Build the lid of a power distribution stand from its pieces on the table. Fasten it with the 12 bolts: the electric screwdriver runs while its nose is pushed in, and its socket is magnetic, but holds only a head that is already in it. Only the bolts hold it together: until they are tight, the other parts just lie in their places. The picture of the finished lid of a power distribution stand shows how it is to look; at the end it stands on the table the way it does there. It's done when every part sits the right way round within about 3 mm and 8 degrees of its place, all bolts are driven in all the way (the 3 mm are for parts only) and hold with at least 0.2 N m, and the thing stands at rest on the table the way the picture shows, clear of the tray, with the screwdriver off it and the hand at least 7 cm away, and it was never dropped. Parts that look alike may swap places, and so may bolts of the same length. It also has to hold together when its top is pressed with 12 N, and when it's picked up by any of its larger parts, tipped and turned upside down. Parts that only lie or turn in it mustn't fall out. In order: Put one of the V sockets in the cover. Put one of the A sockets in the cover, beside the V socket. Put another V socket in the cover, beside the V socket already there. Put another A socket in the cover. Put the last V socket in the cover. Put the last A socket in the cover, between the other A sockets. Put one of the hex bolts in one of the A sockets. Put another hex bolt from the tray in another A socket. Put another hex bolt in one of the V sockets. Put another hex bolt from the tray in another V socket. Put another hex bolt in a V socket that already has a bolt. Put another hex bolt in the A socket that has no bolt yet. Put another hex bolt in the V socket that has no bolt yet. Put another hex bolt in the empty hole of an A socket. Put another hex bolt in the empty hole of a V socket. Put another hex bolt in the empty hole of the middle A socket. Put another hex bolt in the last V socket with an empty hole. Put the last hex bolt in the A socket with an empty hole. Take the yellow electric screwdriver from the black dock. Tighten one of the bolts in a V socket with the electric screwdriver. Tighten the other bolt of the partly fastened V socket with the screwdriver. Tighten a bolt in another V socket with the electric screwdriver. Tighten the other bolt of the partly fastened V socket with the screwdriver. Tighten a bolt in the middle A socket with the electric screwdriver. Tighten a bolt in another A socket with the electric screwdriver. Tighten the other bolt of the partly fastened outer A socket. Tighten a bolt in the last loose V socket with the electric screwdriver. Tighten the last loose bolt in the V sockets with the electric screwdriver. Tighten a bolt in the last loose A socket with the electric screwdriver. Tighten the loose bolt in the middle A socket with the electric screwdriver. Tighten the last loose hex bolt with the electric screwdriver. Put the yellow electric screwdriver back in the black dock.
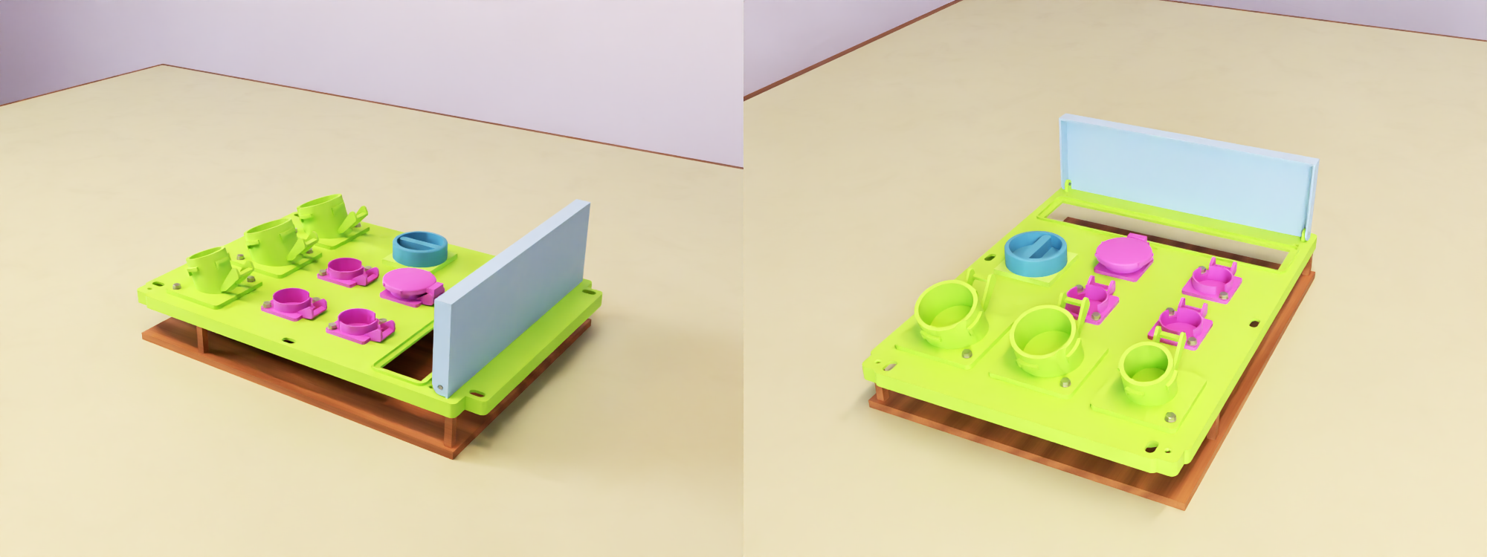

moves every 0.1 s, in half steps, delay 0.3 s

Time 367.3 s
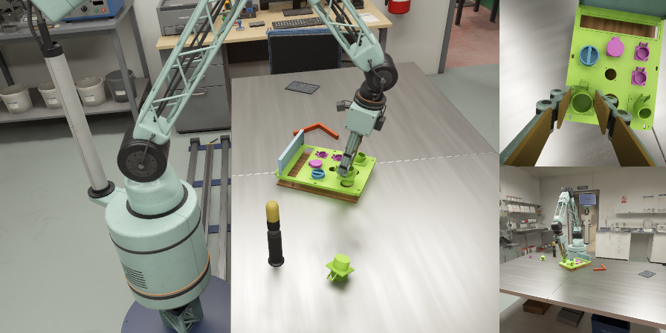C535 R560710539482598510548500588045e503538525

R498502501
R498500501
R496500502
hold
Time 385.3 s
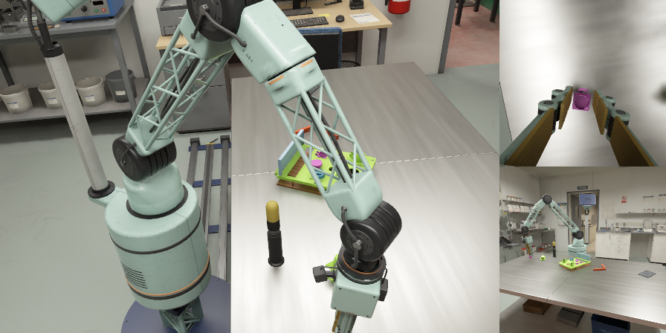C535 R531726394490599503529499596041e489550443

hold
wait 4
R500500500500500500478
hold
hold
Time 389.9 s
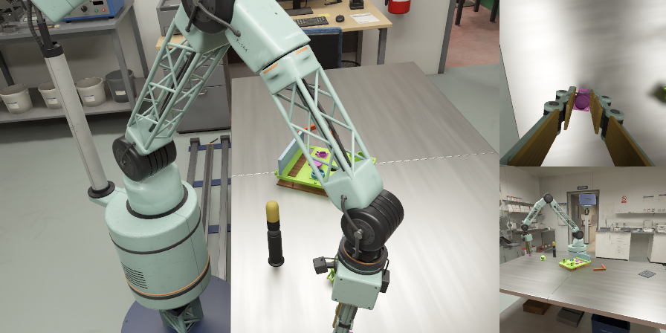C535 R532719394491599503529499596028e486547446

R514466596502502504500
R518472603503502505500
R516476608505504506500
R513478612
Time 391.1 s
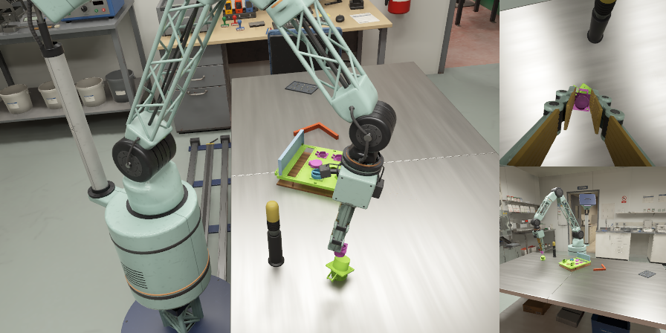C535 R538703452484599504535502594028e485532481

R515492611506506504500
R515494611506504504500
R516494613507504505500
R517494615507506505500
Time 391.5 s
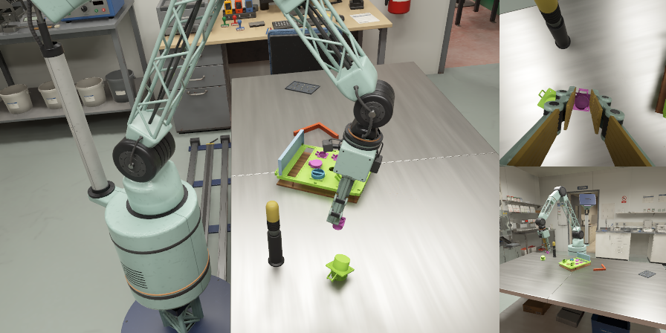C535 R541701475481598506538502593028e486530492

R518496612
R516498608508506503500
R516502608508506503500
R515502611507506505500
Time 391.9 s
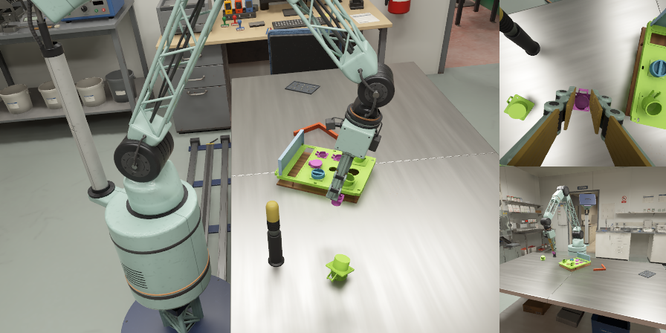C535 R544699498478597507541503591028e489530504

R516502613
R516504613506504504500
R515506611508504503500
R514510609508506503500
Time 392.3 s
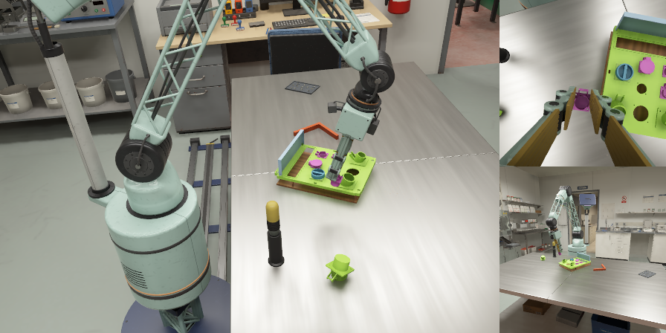C535 R548699521476597509543503590028e492531514

R515514606
R515522602505504502500
R511536586505504502500
R507546564505504502500
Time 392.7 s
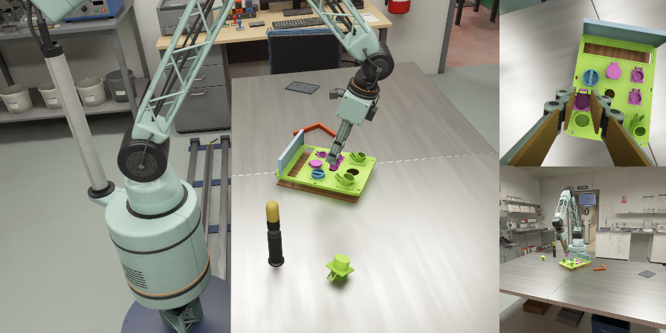C535 R550700544474596511545503589028e496533525

R503546532
R501540511
R501532502
R500522500
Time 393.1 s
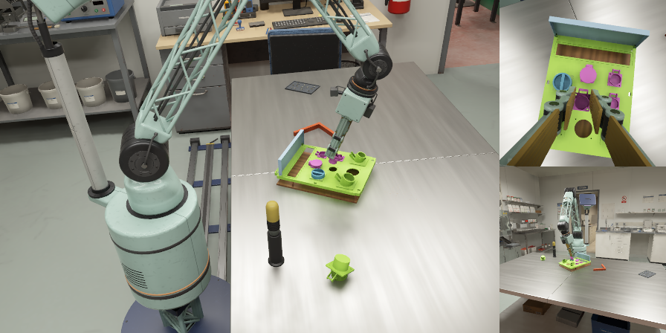C535 R552708560472595512547503588028e503539535

R502510499
R502502499
hold
hold
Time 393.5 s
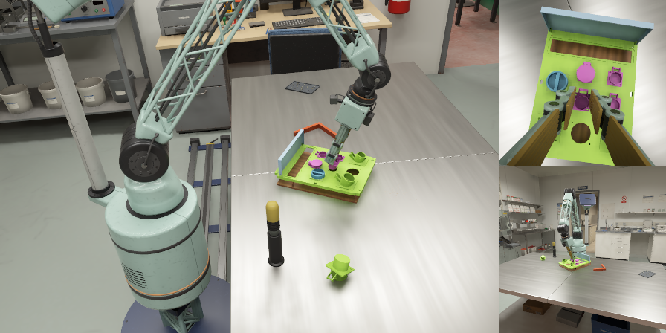C535 R552714560472595514547501588028e507542536

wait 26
R501504502
R499508503
R501508502501500502500
R500506500
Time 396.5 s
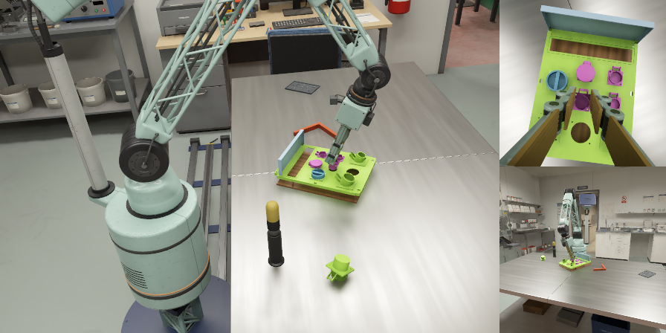C535 R552714560473595514547501588028e507542536

R502504499
R503502496
hold
R504502498
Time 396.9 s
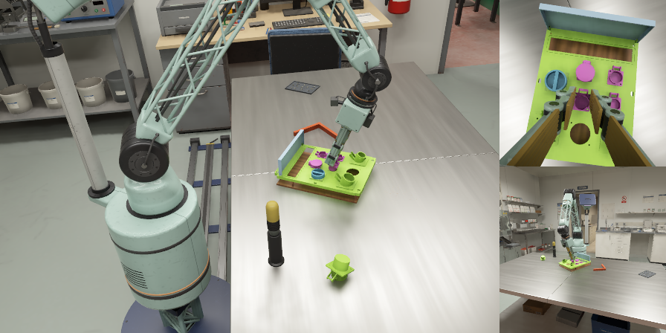C535 R552715560472595514547501588028e508543536

R503502501499500498500
R500502500498500496500
R498502501496500491500
R496500502494500487500
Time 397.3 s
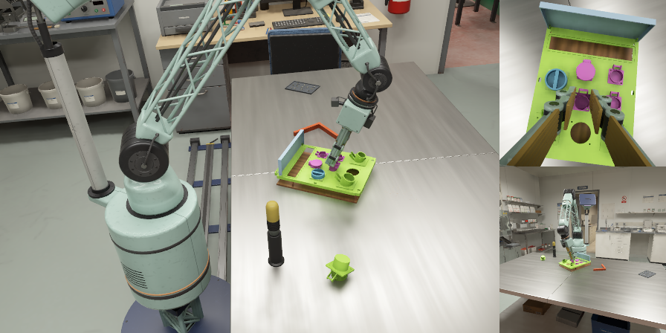C535 R553716560472595514547501588028e509543536

R496498504494500487500
R494498505494500487500
R493502504495500489500
R493504504495500489500
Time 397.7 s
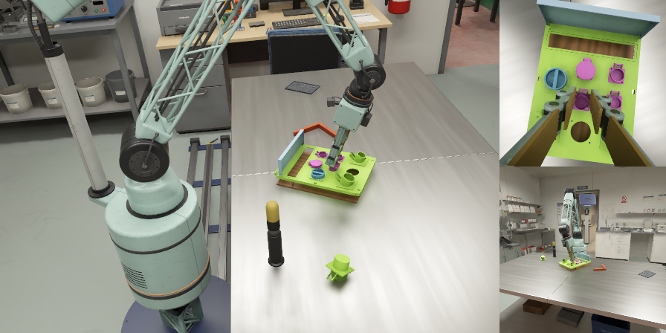C535 R553716560478597511547501588028e506541537

R495506503496500488500
R493508504495500489500
R495508503496500493500
R496506502
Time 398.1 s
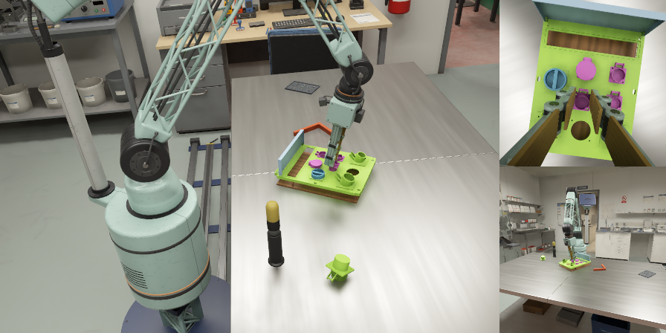C535 R551716561487599507548501588028e500538539

R498506501499498498500
R498508501
R498510501
R500510500
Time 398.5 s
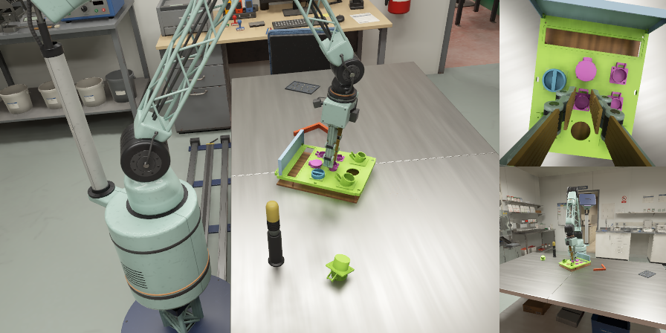C535 R551718561492600504548500588028e498536541

R500510500
R500508500
R500508500
R500506500
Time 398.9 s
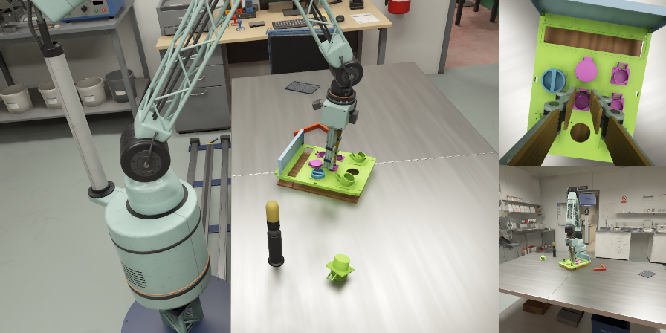C535 R550720561492600504547501588028e499537542

hold
R500502500
hold
hold
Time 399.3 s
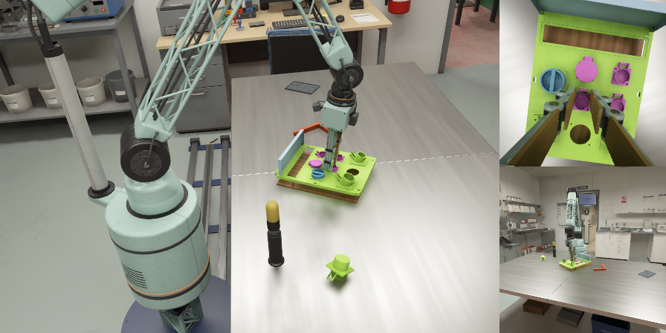C535 R550721561492600504547500588028e500538542

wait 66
R500502500501502502515
R500502500501502502506
R500502500500500500500
hold
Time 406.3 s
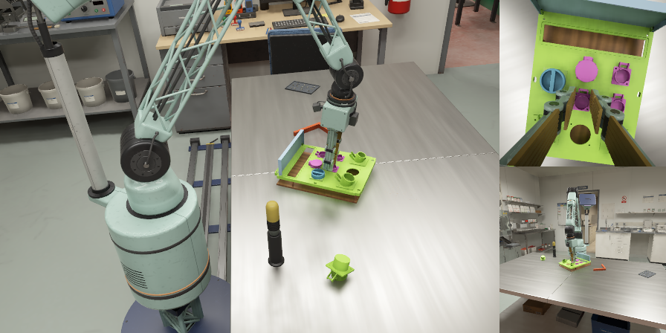C535 R550721561492600504547500588028e500538542

hold
R500492500
R500484500
R502474499
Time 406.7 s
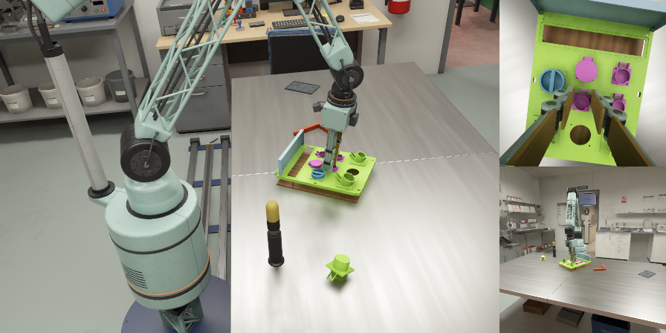C535 R550721561491600504547500588034e500538542

R504468496500502500520
R500460473504510503500
R493458445508518503500
R489464423513526503500
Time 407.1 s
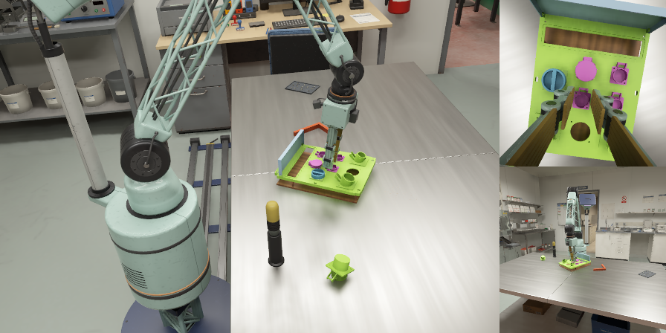C535 R551718561492600504548500588034e498536541

R488470417514532502500
R490478416515534504500
R488480421515534504500
R487486424515536504500
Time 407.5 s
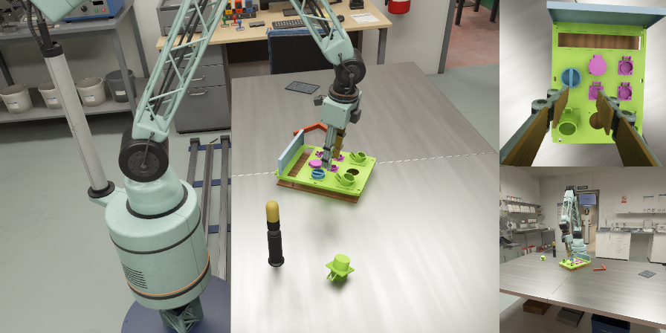C535 R549710550492599512560495580054e492531532

R485488425513534505500
R488490426513534503500
R489490432513534503500
R489492434513534505500
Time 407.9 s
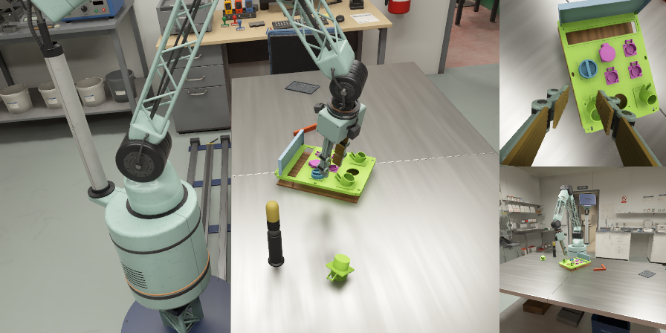C535 R546706534495597526578487561054e487528516

R493494432513534505500
R492496430513534505500
R490498431514534502500
R491498433514534502500
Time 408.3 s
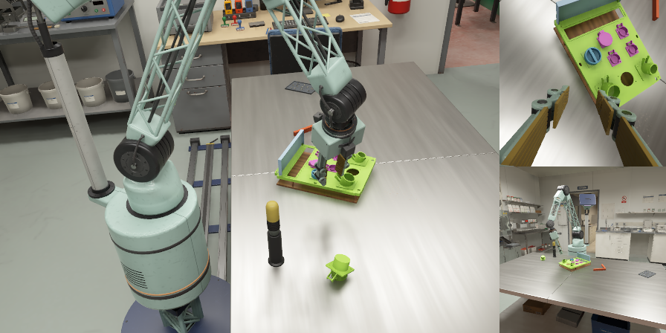C535 R544704519502593537591484538054e484527502

R489498434513536505500
R490498436513536505500
R490498436513534503500
R489500434514534502500
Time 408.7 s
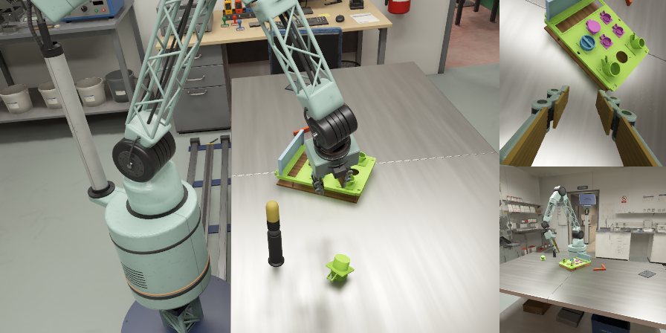C535 R543703505511588546598482511054e481528489

R490502431514534502500
R491504428513534505500
R490502431513534505500
R490504427513536503500
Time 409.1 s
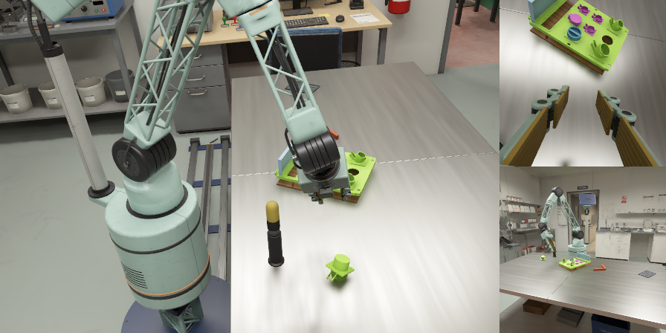C535 R541702492522583551597484484054e478529476

R489504425514536502500
R491506424514534502500
R493508423514534502500
R492512421513534503500
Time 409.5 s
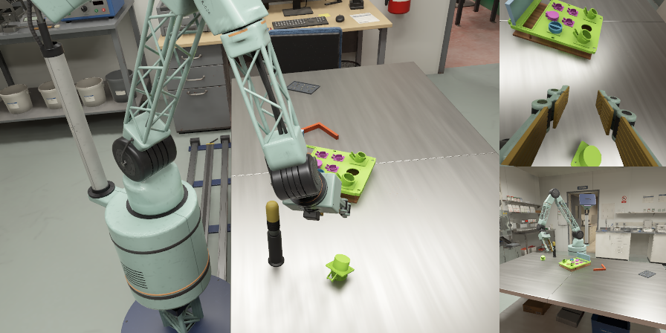C535 R539703477534578553590489459054e474532463

R490516416513534503500
R492520421513530503500
R495524431510524502500
R502530459504516503500
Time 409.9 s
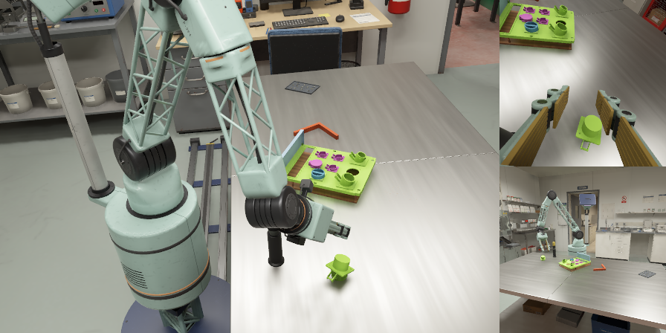C535 R537704460545573552577497437054e470536450

R506530486501508502500
R507518501498504501500
hold
R498500501
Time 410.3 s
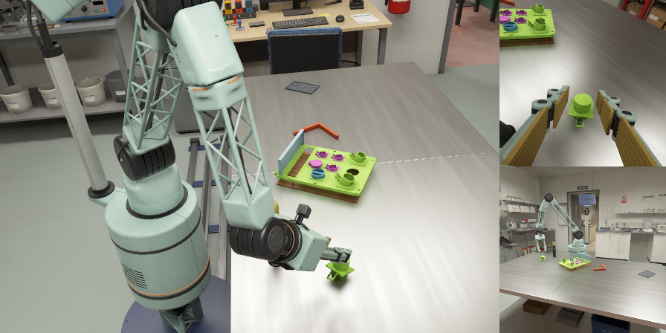C535 R537710449552570550567502426054e468542437

hold
hold
hold
hold
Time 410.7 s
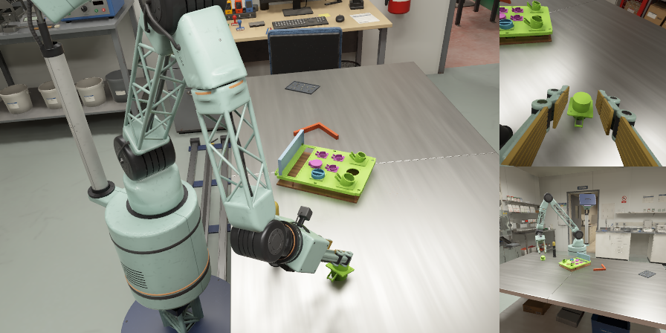C535 R537711449552570549566502425054e469543436

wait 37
R500502500
R503506501
R506514504
R508522507
R508526507
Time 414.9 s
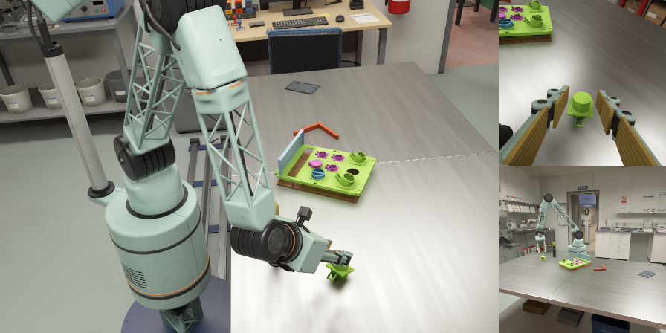C535 R537712449552570548566502425054e469543436

R508524507
R506524508
R507524510
R508524507
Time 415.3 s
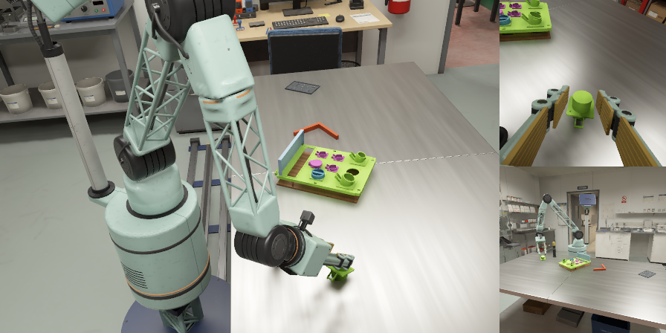C535 R539716450552570549567502425054e472546434

R507518505
R504514503
R504510503
R503506501
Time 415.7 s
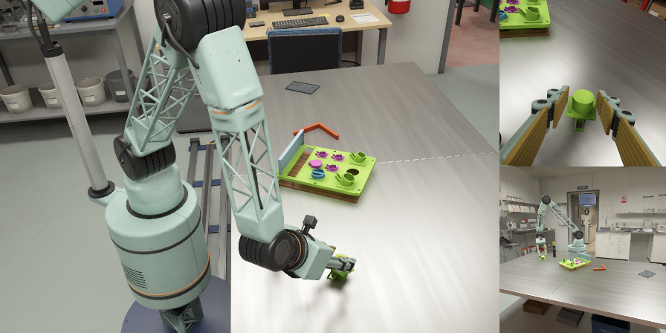C535 R541721452552570549567502425054e476550432

hold
R500500500
hold
hold
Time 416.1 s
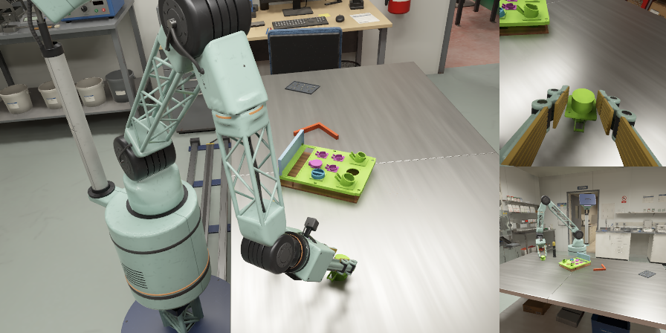C535 R541723452552570549567502425054e478552431

hold
hold
hold
hold
R500500500500500500478
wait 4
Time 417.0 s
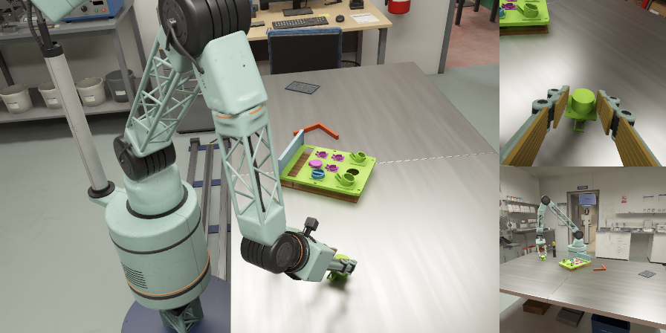C535 R541723452552570548566502425046e478552431

R500494500
R500486500
R500476500
R500470500
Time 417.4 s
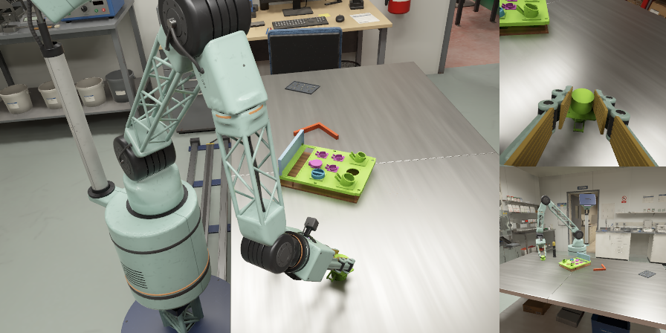C535 R541723452552570548566502425041e478552431

R500472500
R500480500
R502490499
hold
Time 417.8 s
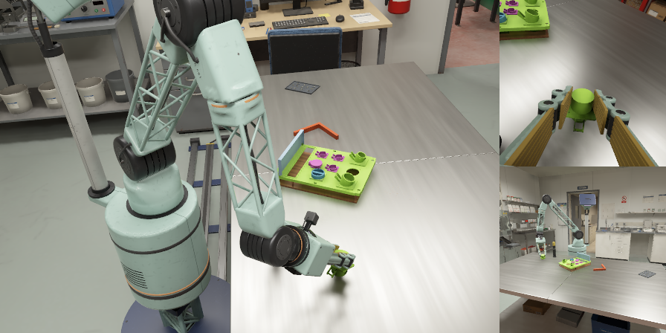C535 R541718452552570548566502425040e476548434

hold
hold
hold
hold
